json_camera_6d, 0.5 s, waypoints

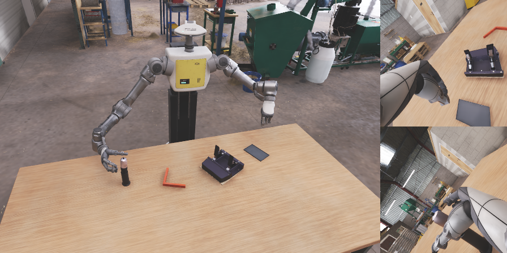R -382 182 1364, 97 14 -21, -25 53 -81, 104, tips 9 -10 133, 25 112 135, 6 113 136, -11 113 131. L 449 -14 1545, -3 81 59, 17 -57 80, 0, tips 19 -45 122, 20 -56 123, 7 -48 70, -11 -46 63. Base. Camera 1892, 4 -81 -58
{"right": {"position": [-0.382, 0.182, 1.364], "rotation": [0.006, -0.834, -0.552, -0.253, 0.533, -0.807], "gripper": 0.104, "thumb": [0.009, -0.010, 0.133], "index": [0.025, 0.112, 0.135], "middle": [0.006, 0.113, 0.136], "ring": [-0.011, 0.113, 0.131]}, "left": {"position": [0.449, -0.014, 1.545], "rotation": [-0.986, -0.124, 0.116, 0.167, -0.574, 0.802], "gripper": 0.000, "thumb": [0.019, -0.045, 0.122], "index": [0.020, -0.056, 0.123], "middle": [0.007, -0.048, 0.070], "ring": [-0.011, -0.046, 0.063]}, "base": [0.000, 0.000, 0.000]}

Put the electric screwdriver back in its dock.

{"right": {"position": [-0.409, 0.177, 1.370], "rotation": [0.005, -0.834, -0.552, -0.252, 0.533, -0.808], "gripper": 0.103, "thumb": [0.009, -0.010, 0.133], "index": [0.025, 0.113, 0.135], "middle": [0.006, 0.113, 0.136], "ring": [-0.012, 0.113, 0.131]}, "left": {"position": [0.449, -0.014, 1.545], "rotation": [-0.985, -0.124, 0.116, 0.167, -0.574, 0.802], "gripper": 0.000, "thumb": [0.019, -0.049, 0.121], "index": [0.020, -0.052, 0.121], "middle": [0.007, -0.048, 0.071], "ring": [-0.011, -0.046, 0.063]}, "base": [0.000, 0.000, 0.000]}
